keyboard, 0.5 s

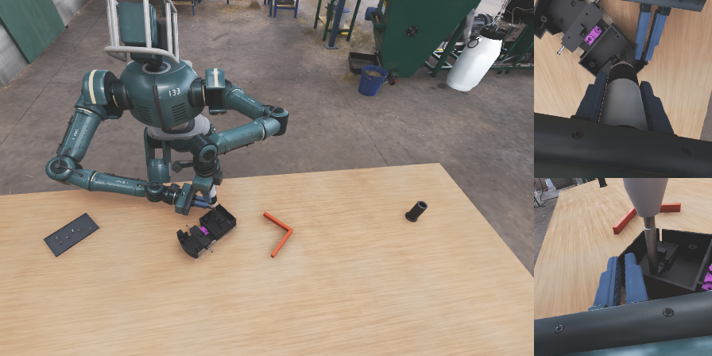R -157 796 548, 98 20 -9, -9 0 -100, 7. L -146 685 512, 0 100 0, 20 0 98, 37. Base. Camera 863, 5 75 65, 100 -6 0

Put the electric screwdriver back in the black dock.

L> x35
